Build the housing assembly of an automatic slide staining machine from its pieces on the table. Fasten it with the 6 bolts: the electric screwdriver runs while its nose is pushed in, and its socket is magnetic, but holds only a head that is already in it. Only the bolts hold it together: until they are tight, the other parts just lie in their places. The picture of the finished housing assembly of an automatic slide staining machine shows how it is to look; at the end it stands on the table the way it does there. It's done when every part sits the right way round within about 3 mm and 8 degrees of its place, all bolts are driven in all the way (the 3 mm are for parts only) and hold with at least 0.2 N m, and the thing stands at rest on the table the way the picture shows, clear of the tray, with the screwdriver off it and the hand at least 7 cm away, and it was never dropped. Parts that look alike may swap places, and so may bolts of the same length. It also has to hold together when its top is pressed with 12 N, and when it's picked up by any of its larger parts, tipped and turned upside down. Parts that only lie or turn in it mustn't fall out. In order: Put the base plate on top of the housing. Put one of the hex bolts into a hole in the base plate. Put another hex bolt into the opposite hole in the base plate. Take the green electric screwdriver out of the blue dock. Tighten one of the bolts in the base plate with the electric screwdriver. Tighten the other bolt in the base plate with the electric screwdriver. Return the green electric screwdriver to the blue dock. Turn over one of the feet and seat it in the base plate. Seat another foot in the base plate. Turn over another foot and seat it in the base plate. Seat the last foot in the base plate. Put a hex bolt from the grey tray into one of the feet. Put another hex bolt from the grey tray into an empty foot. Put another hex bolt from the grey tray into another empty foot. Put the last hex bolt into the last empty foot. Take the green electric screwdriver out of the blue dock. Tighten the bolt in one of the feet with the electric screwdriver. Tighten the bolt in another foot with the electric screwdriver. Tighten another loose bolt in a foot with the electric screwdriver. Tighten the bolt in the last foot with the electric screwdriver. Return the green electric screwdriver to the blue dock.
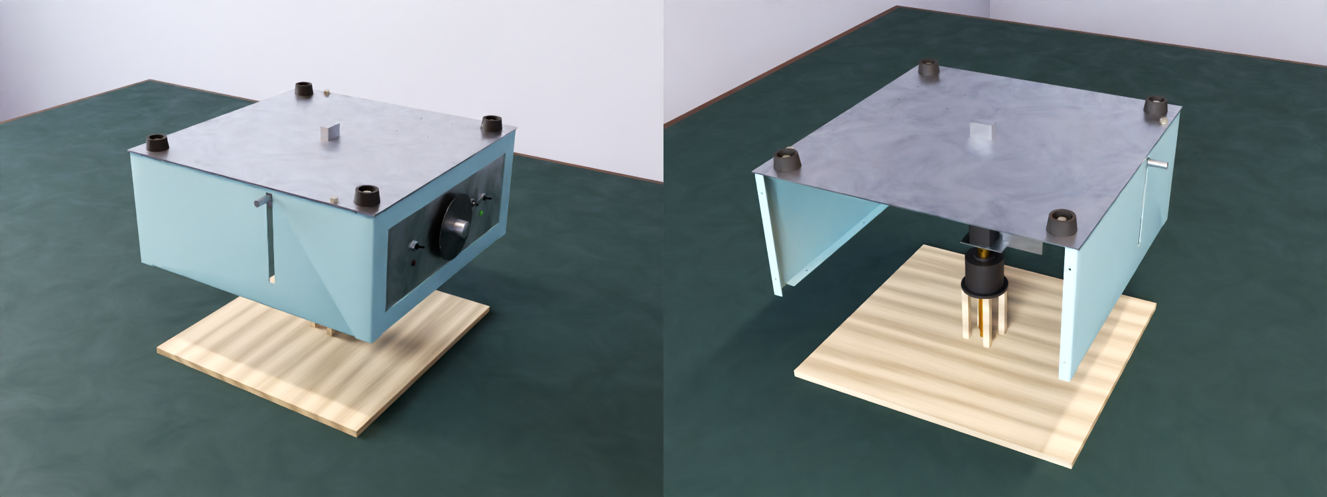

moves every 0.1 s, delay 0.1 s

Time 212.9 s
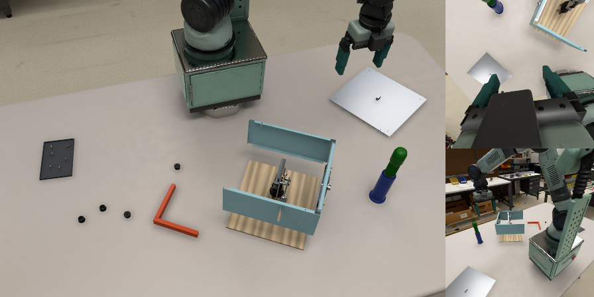C552 R588682459500600500404500473094e524593499

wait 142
R503503504
R506506508500501500500
R513512516500504500500
R519517523500506500460
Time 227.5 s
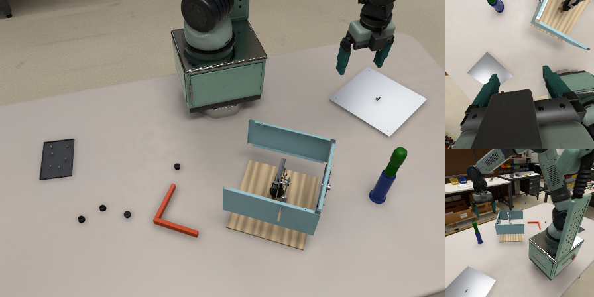C552 R590683461500600500403500474094e525593499

R523522530500509500460
R526525534500511500460
R528527535500513500460
R529528536500515500471
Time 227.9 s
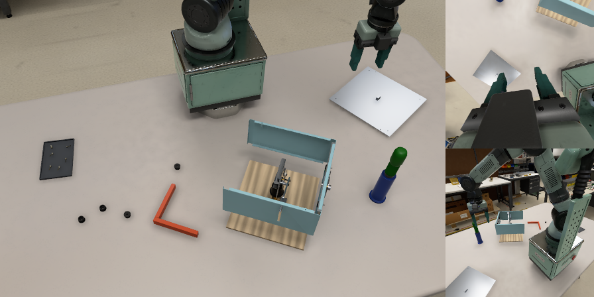C552 R600693474499600500401499487054e532596501

R529528535500516500500
R530528535500517499500
R530529535500518499500
R530529535500519499500
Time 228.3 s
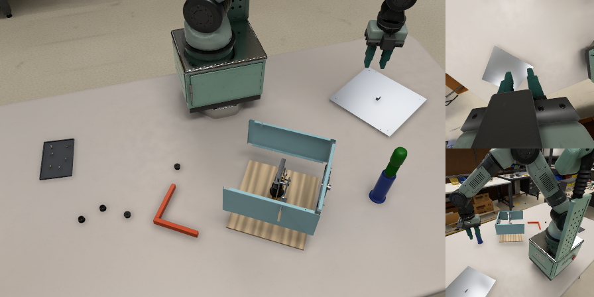C552 R612704488499600500401499511032e544602505

R530529536500519500500
R530528534500519500500
R530529535500518500500
R530530537500519500500
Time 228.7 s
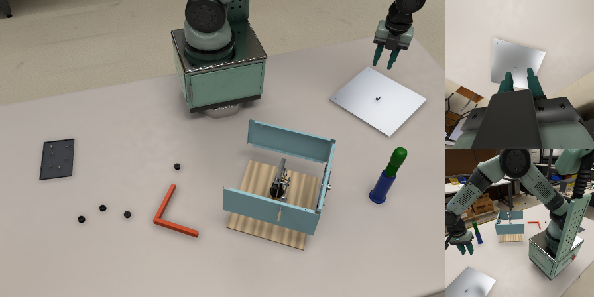C552 R624716503499600500407499537032e556611512

R530529536500518499500
R529529534500517499500
R527532533500515499500
R525535531500514500500
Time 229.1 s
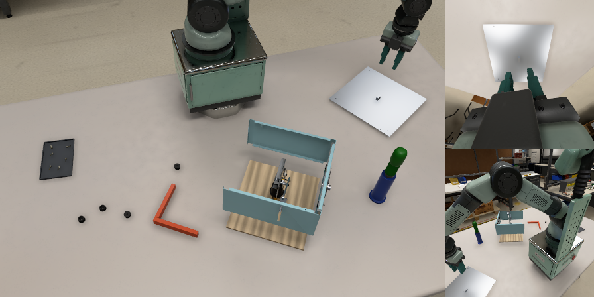C552 R637729517499600500420499559032e567624521

R521534523500511500500
R517532519500508500500
R511525511500505499500
R507517506500503499500
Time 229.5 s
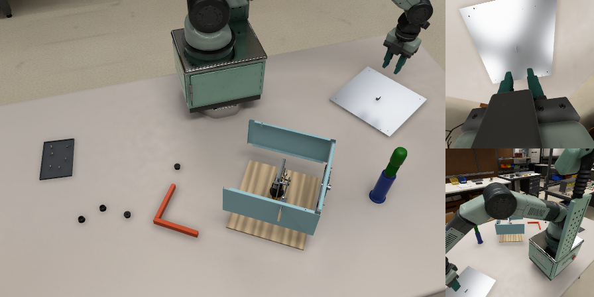C552 R645742527498600500429499570032e576639528

R503508502
hold
hold
hold
hold
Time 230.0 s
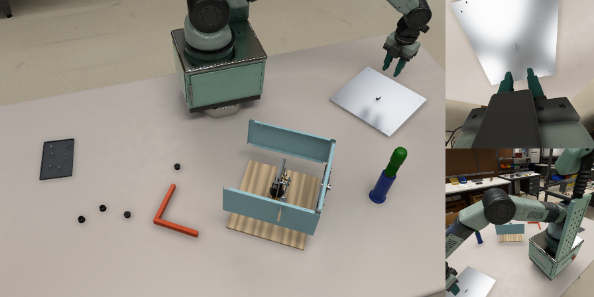C552 R646745528499600500430499572032e577643529

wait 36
R500501499500500500494
R499503498
R497507495
R493513492
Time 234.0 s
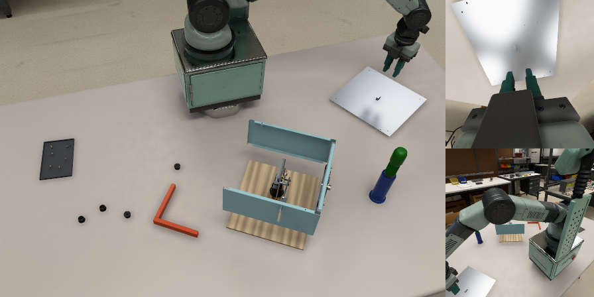C552 R645746527499600500430499572026e577643529

R491519489
R490523487
R490526487500499499500
R492528489
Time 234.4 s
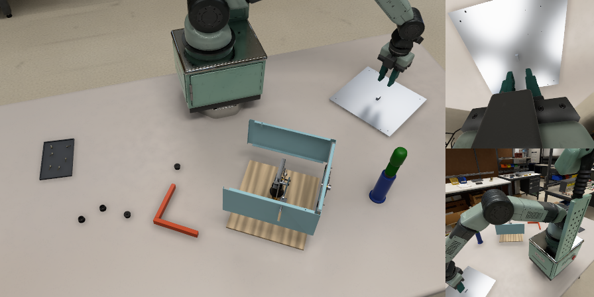C552 R642754522499600500430499571026e578644527

R495527493
R498523496
R499520498
R500515499
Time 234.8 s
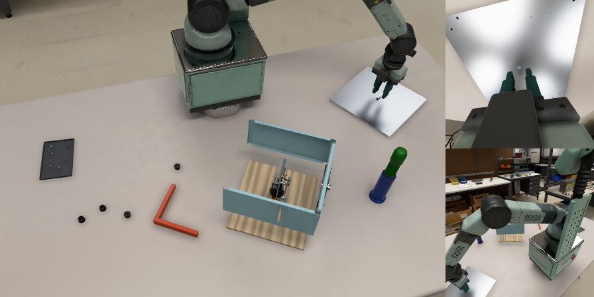C552 R640764520500600500430500571026e580650525

R500511500
R501507500
R500504500
R500502500
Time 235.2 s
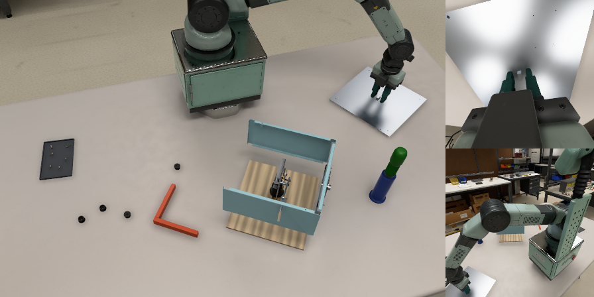C552 R640769519500600500430500571026e581653524

hold
R500500500500500500474
hold
hold
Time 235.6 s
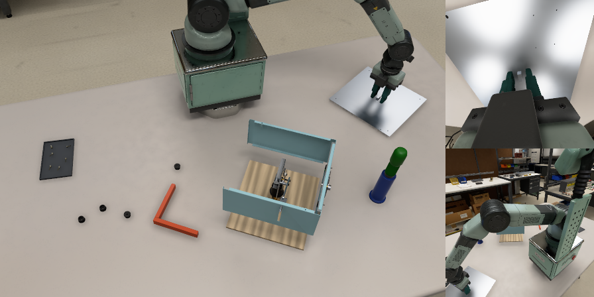C552 R640769519500600500430500571019e581654524

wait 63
R500499500
R500497500
R499492499500499500500
R498483496500497500500
